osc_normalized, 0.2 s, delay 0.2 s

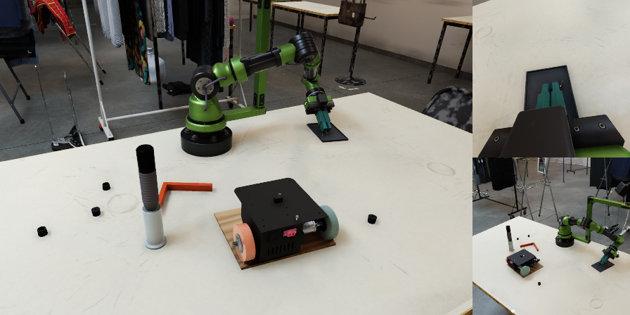R 102 419 24, 79 -21 -57, -26 -97 0, 6. Camera 999 -427 557, -77 42 -49, 47 88 2

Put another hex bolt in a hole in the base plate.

[0.068, -0.036, 0.076, -0.031, 0.040, -0.041, 1.00]
